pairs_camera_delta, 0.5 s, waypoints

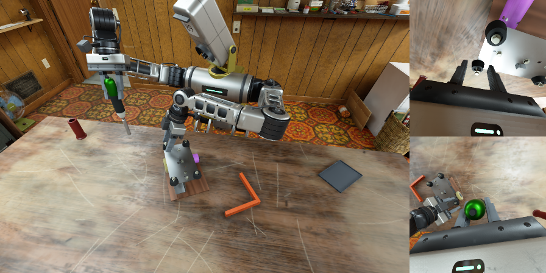R -288 -131 603, 0 95 31, -100 0 1, 31. L -146 30 734, -38 77 52, 34 64 -69, 45. Base. Camera 635, -1 -73 -68

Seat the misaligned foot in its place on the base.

R: position x=+0 y=-1 z=+0 rotation rx=-0.7 ry=-0.1 rz=+0.1 grip=-31 | L: position x=+0 y=+0 z=+0 grip=-45 | base forward=+0 left=+0 turn_left=+0.0
